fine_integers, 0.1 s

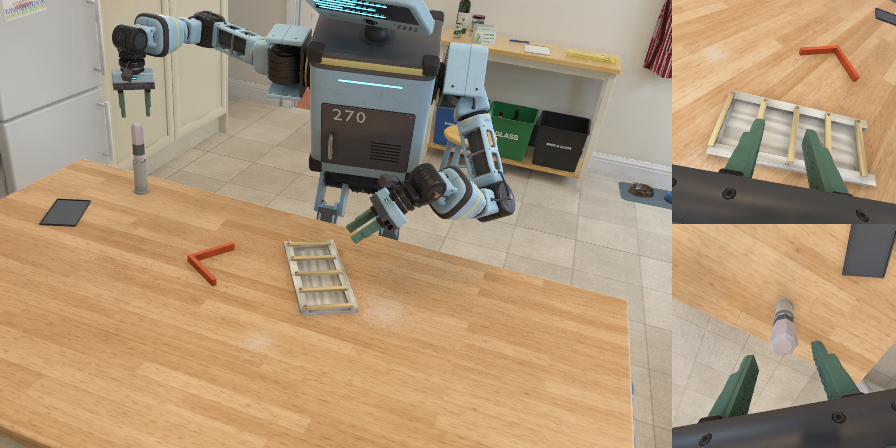R 156 -660 1013, 0 0 -100, 47 -88 -1, 56. L 497 23 916, 27 -74 -62, -94 -34 0, 40. Base. Camera 1815 101 1665, -87 -8 -48, -14 99 8
15589,-66019,101263,-30447,-7564,63,5607,49657,2257,91576,20021,-14039,9720,4000,0,0,0

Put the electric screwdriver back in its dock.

done
